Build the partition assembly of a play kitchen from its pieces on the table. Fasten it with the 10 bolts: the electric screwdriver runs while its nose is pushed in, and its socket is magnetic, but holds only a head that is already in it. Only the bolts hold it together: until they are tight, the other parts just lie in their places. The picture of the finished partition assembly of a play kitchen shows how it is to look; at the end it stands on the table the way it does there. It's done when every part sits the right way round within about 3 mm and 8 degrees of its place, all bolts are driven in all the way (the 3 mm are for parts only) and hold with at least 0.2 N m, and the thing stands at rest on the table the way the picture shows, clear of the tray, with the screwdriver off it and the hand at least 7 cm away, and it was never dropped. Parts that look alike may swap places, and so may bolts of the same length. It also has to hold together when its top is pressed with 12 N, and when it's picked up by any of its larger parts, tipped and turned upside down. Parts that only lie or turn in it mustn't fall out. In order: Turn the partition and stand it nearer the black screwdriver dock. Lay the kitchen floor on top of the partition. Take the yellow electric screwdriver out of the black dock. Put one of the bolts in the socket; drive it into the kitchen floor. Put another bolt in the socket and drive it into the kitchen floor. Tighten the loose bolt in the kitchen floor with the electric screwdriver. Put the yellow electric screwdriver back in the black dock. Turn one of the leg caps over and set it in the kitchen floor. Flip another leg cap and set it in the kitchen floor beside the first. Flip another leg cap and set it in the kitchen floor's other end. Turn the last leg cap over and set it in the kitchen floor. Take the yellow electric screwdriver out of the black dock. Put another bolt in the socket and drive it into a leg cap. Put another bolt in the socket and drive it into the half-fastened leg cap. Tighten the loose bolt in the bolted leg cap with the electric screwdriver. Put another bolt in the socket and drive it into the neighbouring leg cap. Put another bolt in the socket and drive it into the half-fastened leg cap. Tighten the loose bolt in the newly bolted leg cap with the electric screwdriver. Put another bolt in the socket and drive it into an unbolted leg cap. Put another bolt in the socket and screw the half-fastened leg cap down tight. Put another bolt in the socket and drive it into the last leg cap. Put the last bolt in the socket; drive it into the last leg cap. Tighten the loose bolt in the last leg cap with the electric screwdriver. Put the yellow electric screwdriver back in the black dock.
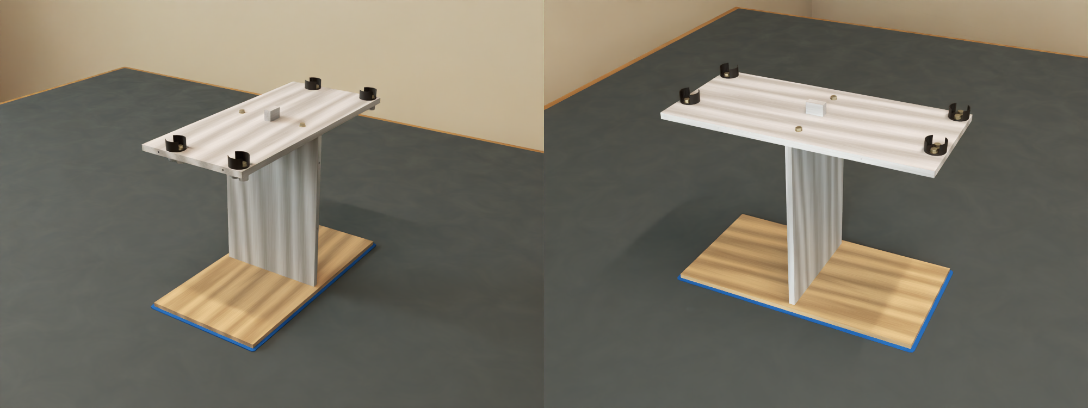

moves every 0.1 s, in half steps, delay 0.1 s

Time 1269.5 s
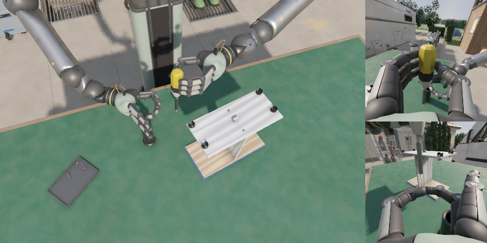C561 R488677363595504469470496405000t500492628i523587641m500504630r477590639e376634436 L504637362418499443443498582027t500524645i523479646m500480646r477480647e618608452

R589478541502516501500i500502499r500497502 L578474521
R589480541502516501500r500495503 L576472520500502500500
R591482542503518503500 L580472522
R591484542503516503500r500497501 L580472522500502500500e525450548
R592486540504516502500r500498501 L579474519
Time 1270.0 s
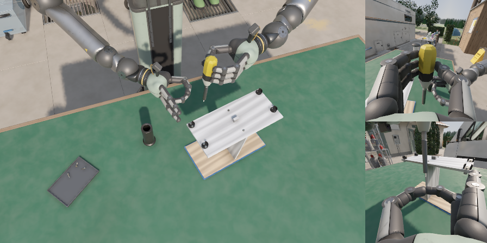C561 R513671374589507455455497411000t500492628i523589640m500504630r477585642e392644451 L526630367417499444444498583027t500524645i523479646m500480646r477480647e626595467

R591486537504516502500r500497501e586524548 L580474517
R591486537504516502500r500496502 L580476517
R591486537503514503500 L578478517
R589486537505514504500r500496502 L578480517498500499500
R586486533505514502500r500497501 L577478514496500498500
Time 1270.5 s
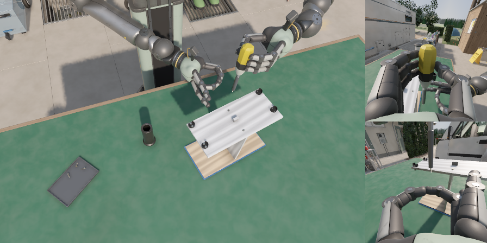C561 R536668382582510444444499417000t500492628i523589640m500504630r477581644e412648462 L547625372417499444444498583027t500524645i523479646m500480646r477480647e629586478

R578490527504512502500 L567484512
R563498521502510501500 L554494511498500499500
R545504513502506501500 L537502505
R526508505 L521508503498500499500
R513510501 L506510501
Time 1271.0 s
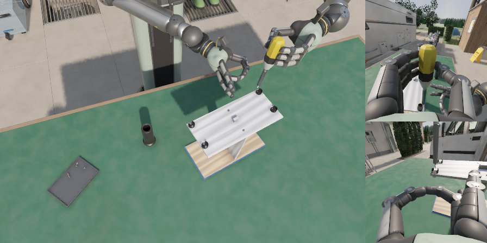C561 R556667389576513436436500424000t500492628i523589640m500504630r477578645e434648470 L564623375417499444444500583027t500524645i523479646m500480646r477480647e629581485

R502508501 L497506501
R497504501500502500500 L497502503
hold
R499498502500500500500
hold
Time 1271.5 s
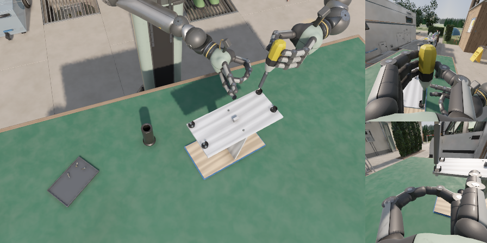C561 R558669389575513435435500424000t500492628i523589640m500504630r477578645e436648470 L566625375417499444444501583027t500524645i523479646m500480646r477480647e629582485

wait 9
Lr500514496
hold
hold
hold
hold
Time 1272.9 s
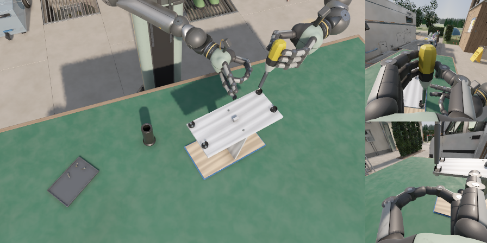C561 R558669388575514436435500424000t500492628i523589640m500504630r477578645e436648470 L566625375417499444444501583027t500524645i523479646m500480646r477480647e629582485

Lr500514495
hold
hold
Lm500513495
hold
hold
Li500513496
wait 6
L496498500
L493500497
L491502496
L493502497
L496502500
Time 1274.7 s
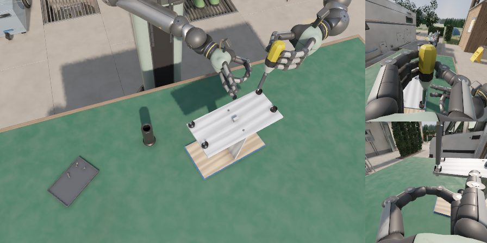C561 R558669388575514436435500424000t500492628i523589640m500504630r477578645e436648470 L565626374417499444444501583027t500524645i523479646m500480646r477480647e629583483

L497502503
L497502503
L496502500
L496502500
R497498501 L497502501
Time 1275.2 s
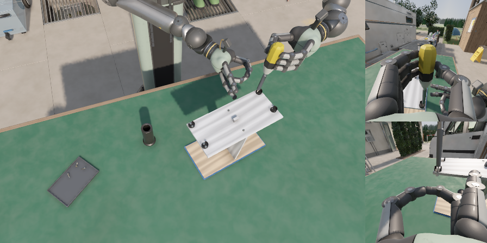C561 R558669389575514436435500424000t500492628i523589640m500504630r477578645e436648470 L565627374417499444444501583027t500524645i523479646m500480646r477480647e629584483

hold
hold
hold
hold
Lm500513496
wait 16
L498496504
L498492504
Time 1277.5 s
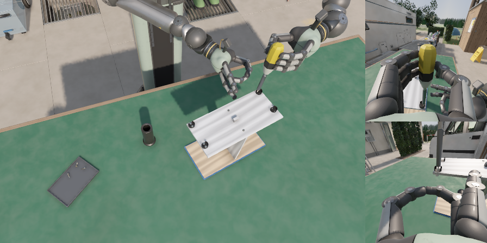C561 R558669389575514436435500424000t500492628i523589640m500504630r477578645e436648470 L565627374417499444444501583027t500524645i523479646m500480646r477480647e629583483

hold
hold
L497498503
L497500503
L497502501
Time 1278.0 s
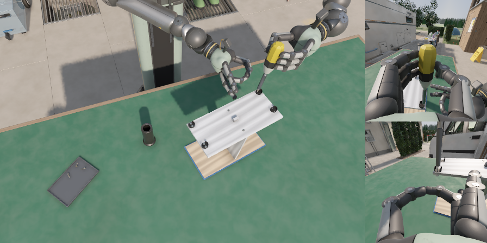C561 R558669389575514436435500424000t500492628i523589640m500504630r477578645e436648470 L565626374417499444444501583027t500524645i523479646m500480646r477480647e629583483

L497502501
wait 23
L497498503
hold
L497500503
L497502501
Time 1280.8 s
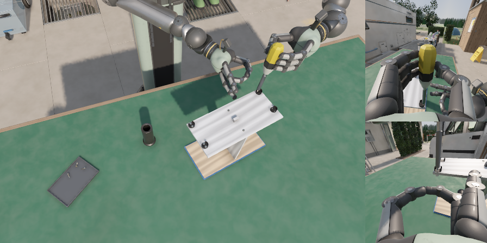C561 R558669389575514436435500424000t500492628i523589640m500504630r477578645e436648470 L565627374417499444444501583027t500524645i523479646m500480646r477480647e629584483

L497502501
L497502501
L497502501
L497502503
hold
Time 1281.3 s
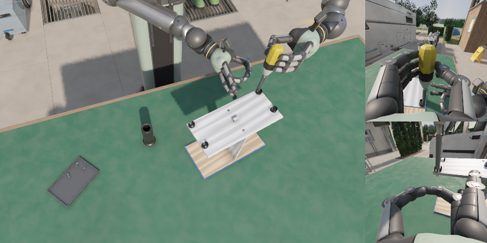C561 R558669389575514436435500424000t500492628i523589640m500504630r477578645e436648470 L565628374417499444444501583027t500524645i523479646m500480646r477480647e629584483

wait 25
L497500501
L497498501
L499494502
hold
L497494501
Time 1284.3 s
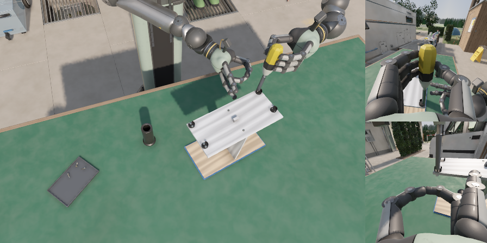C561 R558669388575514436435500424000t500492628i523589640m500504630r477578645e436648470 L565628374417499444444500583027t500524645i523479646m500480646r477480647e629584483

L496496500
L496498500
L496500500
L497502501
hold
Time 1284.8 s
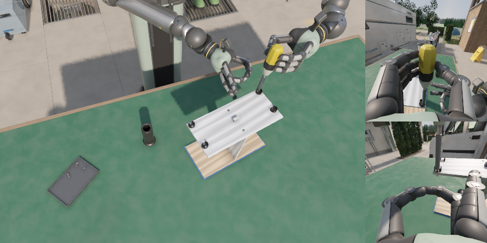C561 R558669389575514436435500424000t500492628i523589640m500504630r477578645e436648470 L565629374417499444444501583027t500524645i523479646m500480646r477480647e629584483

hold
hold
hold
hold
hold
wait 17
